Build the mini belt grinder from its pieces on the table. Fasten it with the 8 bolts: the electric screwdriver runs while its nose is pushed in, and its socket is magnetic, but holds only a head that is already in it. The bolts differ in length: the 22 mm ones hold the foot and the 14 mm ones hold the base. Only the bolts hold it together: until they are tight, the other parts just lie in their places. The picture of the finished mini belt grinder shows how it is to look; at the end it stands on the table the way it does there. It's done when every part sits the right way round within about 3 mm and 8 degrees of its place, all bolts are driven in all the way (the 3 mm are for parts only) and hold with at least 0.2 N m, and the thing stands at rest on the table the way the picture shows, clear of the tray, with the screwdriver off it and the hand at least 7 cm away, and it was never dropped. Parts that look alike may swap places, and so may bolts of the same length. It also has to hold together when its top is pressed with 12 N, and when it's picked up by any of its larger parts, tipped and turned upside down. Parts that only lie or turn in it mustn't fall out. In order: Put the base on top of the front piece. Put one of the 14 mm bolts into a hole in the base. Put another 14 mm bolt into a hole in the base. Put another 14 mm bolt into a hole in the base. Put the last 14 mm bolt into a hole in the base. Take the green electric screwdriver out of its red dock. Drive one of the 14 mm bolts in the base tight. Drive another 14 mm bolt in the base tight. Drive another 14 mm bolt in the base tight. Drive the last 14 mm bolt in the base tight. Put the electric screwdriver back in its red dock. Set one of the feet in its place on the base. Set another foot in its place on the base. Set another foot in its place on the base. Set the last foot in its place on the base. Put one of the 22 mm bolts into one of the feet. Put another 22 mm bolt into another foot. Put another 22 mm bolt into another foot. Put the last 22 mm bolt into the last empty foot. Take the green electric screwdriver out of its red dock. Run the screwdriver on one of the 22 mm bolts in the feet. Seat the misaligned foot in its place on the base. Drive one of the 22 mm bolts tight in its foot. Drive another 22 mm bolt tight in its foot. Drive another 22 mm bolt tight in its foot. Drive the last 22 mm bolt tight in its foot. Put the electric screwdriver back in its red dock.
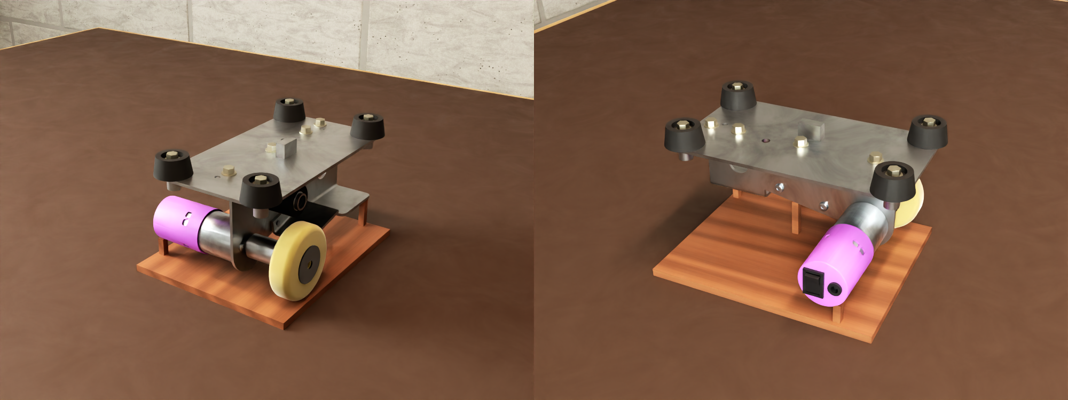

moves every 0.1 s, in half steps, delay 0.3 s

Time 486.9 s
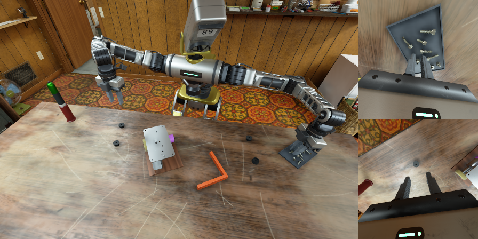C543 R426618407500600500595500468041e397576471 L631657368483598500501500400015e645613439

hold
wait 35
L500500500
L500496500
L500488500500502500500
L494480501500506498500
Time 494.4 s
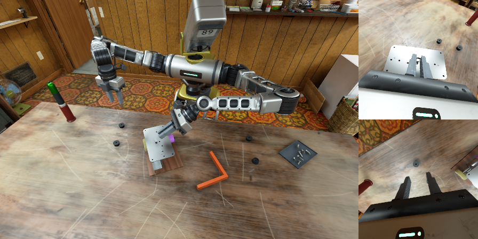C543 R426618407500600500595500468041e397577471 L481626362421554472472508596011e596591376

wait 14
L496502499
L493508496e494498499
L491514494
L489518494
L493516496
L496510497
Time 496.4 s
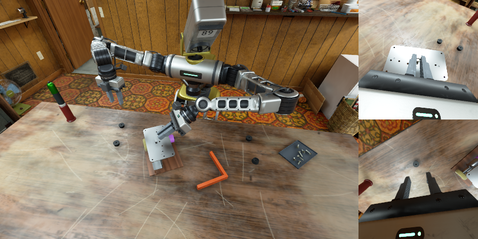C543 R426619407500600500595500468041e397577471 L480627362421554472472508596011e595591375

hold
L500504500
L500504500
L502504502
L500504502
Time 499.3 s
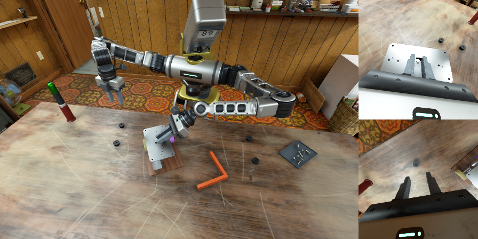C543 R426618407500600500595500468041e397577471 L478631361421554472472508596018e594594375

hold
hold
L500496500
L504492501500500500513
L511486504
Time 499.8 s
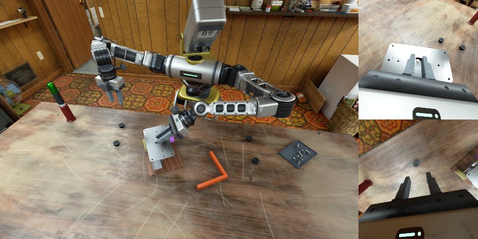C543 R426618407500600500595500468041e397577471 L478631361421554472472508596018e594594375

L519482506
L525478507
L527480509
L521486508
L513492507
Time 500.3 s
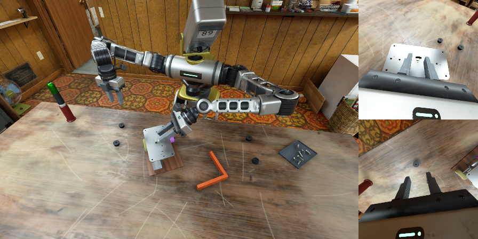C543 R426618407500600500595500468041e397577471 L481628362421554472472508596031e596593376

hold
hold
hold
L500500500
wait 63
L504500499
L516500499501496496500
L535502499504492493505
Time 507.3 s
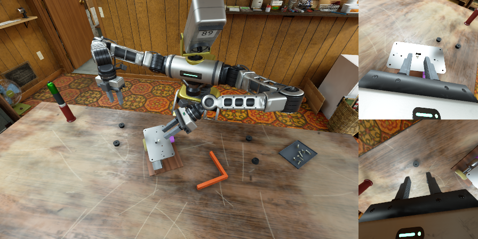C543 R426618407500600500595500468041e397577471 L485625364421554472472508596031e601591378

L560506496504486491500e540490522
L581510494507480487500
L597510493509476484500
L603512494510476482500
L602510492510476482500
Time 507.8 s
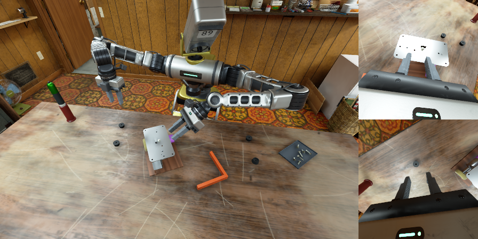C543 R426618407500600500595500468041e397577471 L493626363425558469467507594036e606590380

L600510492512476482500e552502547
L602510492514476482500
L605512495514476482500
L609512495514474482500
L611514496516474483500
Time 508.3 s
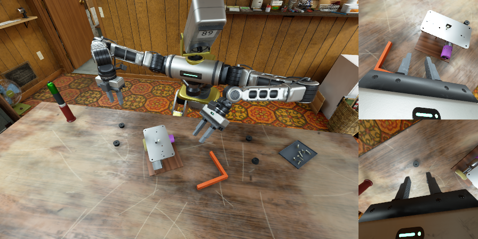C543 R426619407500600500595500468041e397577471 L522629361445573459446506584036e622591392

L609516495518474483500
L607516495517474485500
L606514499517474485500
L608514501517474487500
L608514501519474487500
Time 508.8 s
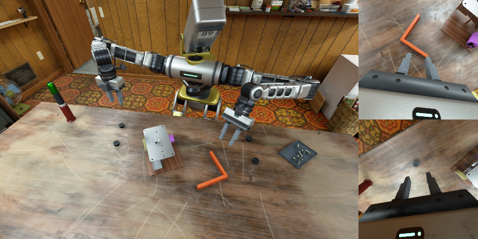C543 R426618407500600500595500468041e397577471 L548632360464584460430504572036e635597406

L610514500519474487500
L610516500518474489500
L608520499520474490500
L606520499520474490500
L602520498520474492500e504516521
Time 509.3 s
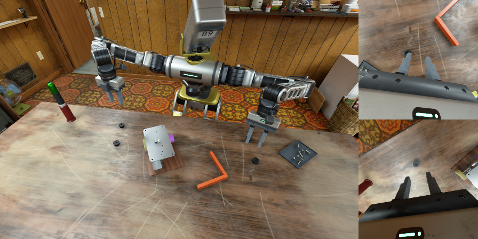C543 R426618407500600500595500468041e397577471 L579636360484594469415503552036e642604420

L598522501520476494500
L595524503520476494500
L595528503520476494500
L591532502519476496500
L577532501517478497500
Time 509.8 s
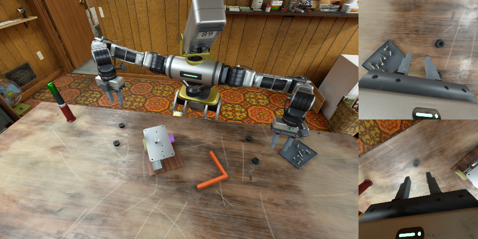C543 R426619407500600500595500468041e397578471 L604641360495598483406501533036e644609428

L557528501513484498500
L535522501507492497500
L516514501502496498500e498508500
L506506501
hold
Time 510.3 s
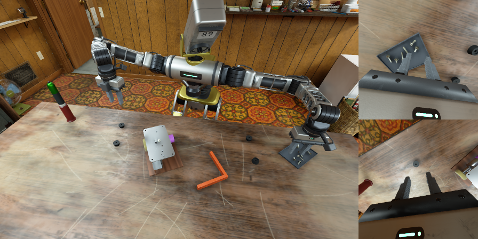C543 R426618407500600500595500468041e397578471 L626649361499600498401499514036e644609430

hold
hold
hold
hold
hold
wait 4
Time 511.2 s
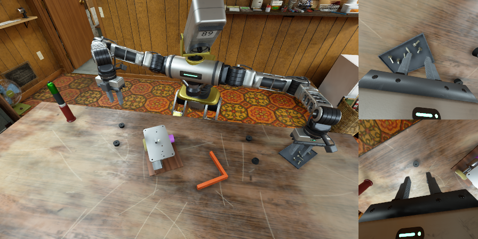C543 R426618407500600500595500468041e397577471 L628651361500600499401500512036e644610430

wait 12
L500500500500500500474
L500502498
L500506498502502500500
L500510500502504500500
L500514500500504500500
L500516500500504500500
L500516500500504500500
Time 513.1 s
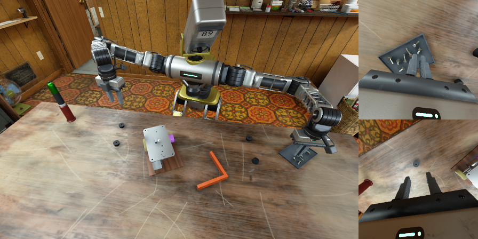C543 R426618407500600500595500468041e397577471 L628652360500600500401500513009e644609430

L500514502
L500512502
L500512500
L500512498
L500508500
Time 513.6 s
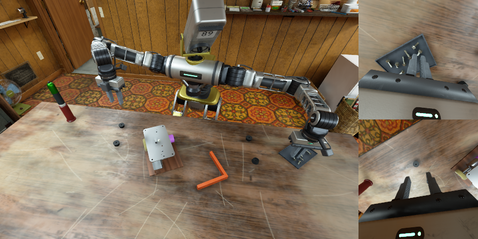C543 R426618407500600500595500468041e397577471 L628655361500600500401500516009e644610430

L500506500
hold
hold
L500500500500500500491
hold
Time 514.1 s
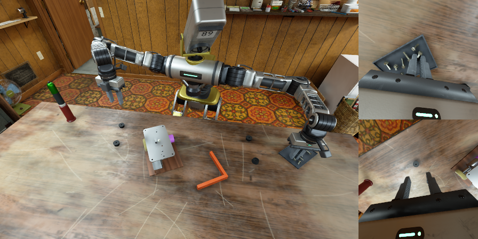C543 R426618407500600500595500468041e397577471 L628658361500600500401500516009e644610431

hold
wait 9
L500500502
L499500504
L499500506
L496500507
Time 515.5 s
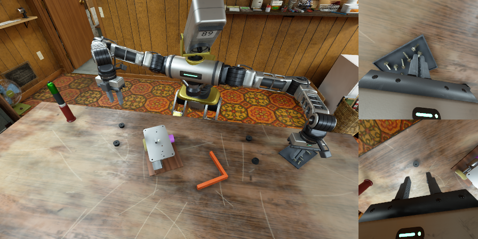C543 R426618407500600500595500468041e397577471 L628658361500600500401500516004e644610431

L496498511
L496498509
L499500506
L499500504500500500514
L500500502500500500507
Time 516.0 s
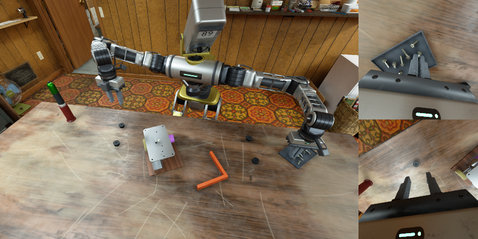C543 R426618407500600500595500468041e397577471 L627658363500600500401500516004e645610432

hold
hold
hold
hold
hold
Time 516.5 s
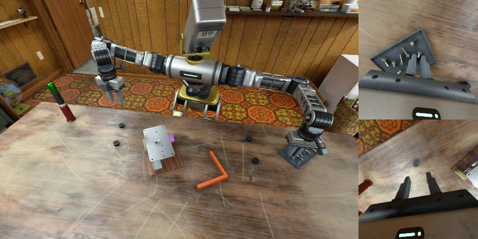C543 R426618407500600500595500468041e397577471 L627658363500600500401500516011e645610433

hold
L500498500
L500494500
L500484500500500500519
L500472500
L498468498
L500472500
L500484500
